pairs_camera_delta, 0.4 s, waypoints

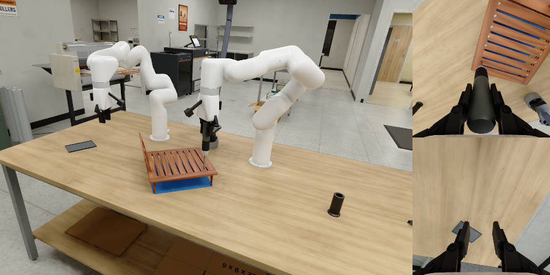R -507 -103 1256, -5 92 39, -17 37 -91, 40. L 2 -35 1052, -7 93 37, -58 -34 74, 31. Camera 646, 5 -92 -38

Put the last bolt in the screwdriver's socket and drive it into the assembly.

R: position x=+0 y=+0 z=+0 grip=-1 | L: position x=+0 y=+1 z=-1 grip=-31
